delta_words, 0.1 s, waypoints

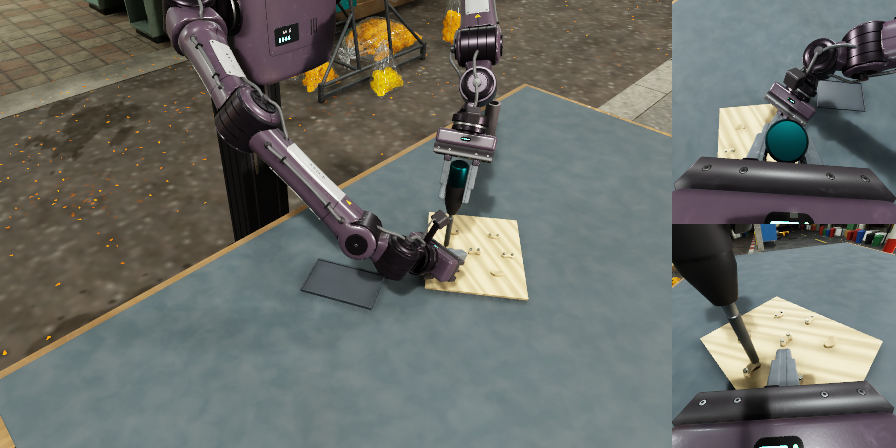R 252 750 807, 71 47 52, 60 -1 -80, 0. L 225 609 827, -20 82 -54, -94 0 35, 35. Base. Camera 772, 0 64 77, 100 1 0

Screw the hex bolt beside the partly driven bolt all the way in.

R left 1 down 7 away 2 tipleft 1 L right 1 down 4 tipaway 0 close 35 B500500500
